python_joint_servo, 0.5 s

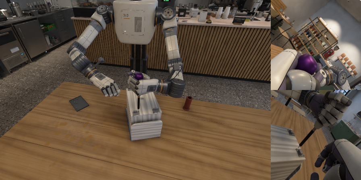R joints 54 22 -51 78 83 -53 -36, 632 11 270, 12 32 -94, 34 88 34, 4, tips 18 33 106, 18 61 108, 6 43 74, -10 40 66, -21 39 60. L joints 38 16 -10 68 114 -74 12, 609 84 393, -44 -89 10, -90 43 -9, 0, tips 36 -65 101, 20 -35 72, 5 -34 71, -9 -32 64, -22 -31 61. Torso joints 798. Base. Camera 1103 223 712, -77 -16 -62, -21 98 0
right.servo_j([0.944, 0.391, -0.899, 1.366, 1.448, -0.925, -0.631])
right.gripper.move(0.004)
right.move_thumb(0.018, 0.033, 0.106)
right.move_index(0.018, 0.061, 0.108)
right.move_middle(0.006, 0.043, 0.074)
right.move_ring(-0.010, 0.040, 0.066)
right.move_little(-0.021, 0.039, 0.060)
left.servo_j([0.658, 0.276, -0.183, 1.188, 1.988, -1.293, 0.202])
left.gripper.move(0.000)
left.move_thumb(0.036, -0.065, 0.101)
left.move_index(0.020, -0.035, 0.072)
left.move_middle(0.005, -0.034, 0.071)
left.move_ring(-0.009, -0.032, 0.064)
left.move_little(-0.022, -0.031, 0.061)
torso.move(0.798)
base.move(0.000, 0.000, 0.000)

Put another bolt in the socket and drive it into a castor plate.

right.servo_j([0.944, 0.392, -0.899, 1.368, 1.447, -0.924, -0.630])
right.move_thumb(0.018, 0.034, 0.106)
right.move_little(-0.021, 0.039, 0.059)
left.servo_j([0.652, 0.273, -0.182, 1.169, 1.987, -1.302, 0.176])
left.move_thumb(0.034, -0.071, 0.099)
left.move_index(0.022, -0.043, 0.053)
left.move_middle(0.007, -0.045, 0.056)
left.move_ring(-0.010, -0.042, 0.055)
left.move_little(-0.023, -0.042, 0.049)
